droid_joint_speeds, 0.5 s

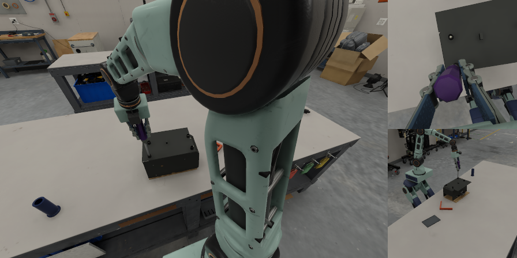R joints -19 7 5 106 -8 53 28, 483 164 294, 26 0 -97, 0 -100 0, 28. Torso joints 305. Base. Camera 0 107 691, 72 -25 -65, -32 -95 0

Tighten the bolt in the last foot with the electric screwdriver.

[0.00, 0.00, 0.00, 0.01, 0.00, -0.02, 0.00, 1.00, 0.000, 0.000, 0.000, 0.000]
